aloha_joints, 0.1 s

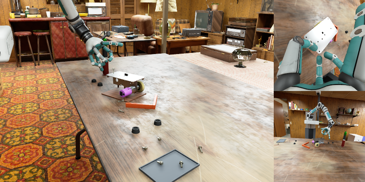R joints -47 54 90 -57 58 -120, 574 290 153, 47 -54 -70, -84 -52 -16, 26, tips 0 -21 133, 112 -36 129, 13 17 132, -13 17 132, -113 -37 129. Torso joints 755. Base. Camera 230 -858 437, 38 86 -35, 92 -40 0
[-0.819, 0.951, 1.562, -0.986, 1.018, -2.096, 0.17, 0.000, -0.021, 0.133, 0.112, -0.036, 0.129, 0.013, 0.017, 0.132, -0.013, 0.017, 0.132, -0.113, -0.037, 0.129, 0.755, 0.000, 0.000, 0.000]

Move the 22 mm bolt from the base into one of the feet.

[-0.727, 0.929, 1.494, -0.694, 0.948, -2.105, 0.17, 0.000, -0.021, 0.132, 0.112, -0.037, 0.129, 0.013, 0.017, 0.132, -0.013, 0.017, 0.132, -0.113, -0.037, 0.129, 0.755, 0.000, 0.000, 0.000]
